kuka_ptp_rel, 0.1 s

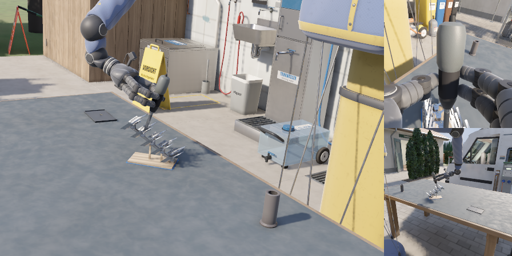R joints 76 56 -116 81 -58 65 79, 586 -347 224, -45 81 -37, 86 51 7, 25, tips 0 -23 176, 15 24 178, -15 24 177. Torso joints 942. Base. Camera 1360 997 657, -54 -78 -32, -84 54 8

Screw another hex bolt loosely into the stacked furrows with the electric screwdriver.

PTP_REL {A1 0.02, A2 0.97, A3 0.91, A4 2.13, A5 0.81, A6 -3.34, A7 1.15}
GRIP(10.0)
